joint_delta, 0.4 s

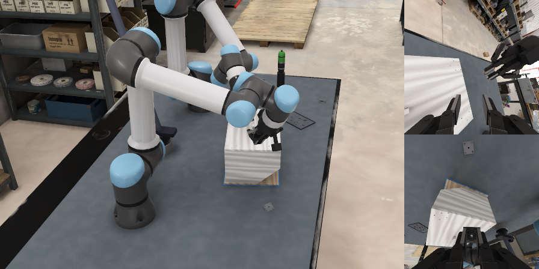R joints -2 4 101 80 66 47, 470 -198 245, -37 42 -83, -80 -60 6, 16. L joints 32 3 130 186 67 47, 401 -64 261, 42 -71 -56, -14 -66 74, 38. Camera 736 -1582 1143, -28 80 -53, 95 29 -6

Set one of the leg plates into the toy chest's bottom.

R671512509750690565493 L362407530295439459500
